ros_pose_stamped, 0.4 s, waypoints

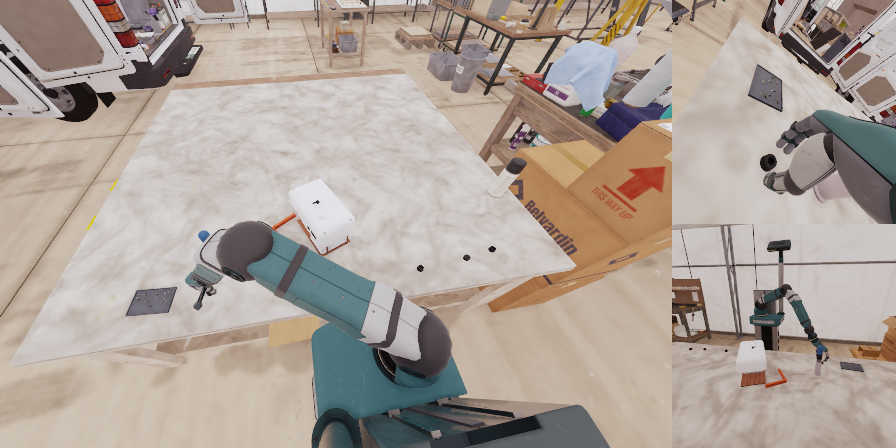R 384 576 43, 0 0 -100, 51 86 0, 40, tips 15 20 125, 24 74 126, 7 75 125. Base. Camera 13 161 846, 59 -10 -80, -17 -99 0
pose: {position: {x: 0.3837, y: 0.5759, z: 0.0433}, orientation: {x: -0.265, y: -0.964, z: -0.001, w: 0.000}}
gripper: {position: 0.0400}
thumb: {thumb_x: 0.0152, thumb_y: 0.0196, thumb_z: 0.1246}
index: {index_x: 0.0236, index_y: 0.0744, index_z: 0.1258}
middle: {middle_x: 0.0067, middle_y: 0.0748, middle_z: 0.1251}
base: {forward: 0.0000, left: 0.0000, turn_left: 0.000}

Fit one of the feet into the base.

pose: {position: {x: 0.3860, y: 0.5831, z: 0.0128}, orientation: {x: -0.265, y: -0.964, z: -0.001, w: 0.000}}
gripper: {position: 0.0402}
thumb: {thumb_x: 0.0152, thumb_y: 0.0193, thumb_z: 0.1246}
index: {index_x: 0.0236, index_y: 0.0751, index_z: 0.1253}
middle: {middle_x: 0.0070, middle_y: 0.0748, middle_z: 0.1253}
